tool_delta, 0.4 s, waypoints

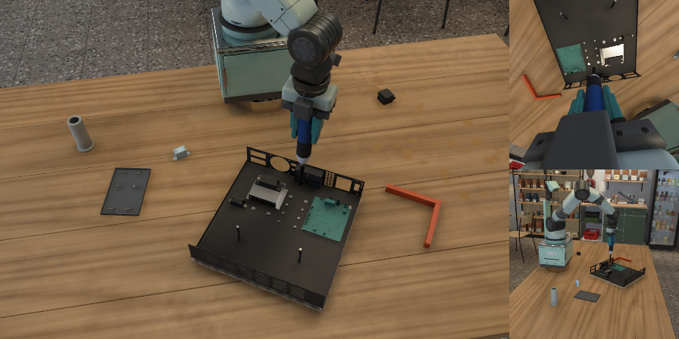R 91 650 644, 0 100 0, -92 0 40, 33. Camera 892, -2 76 64, 100 2 0

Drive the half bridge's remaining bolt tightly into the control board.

R509583490500500500468
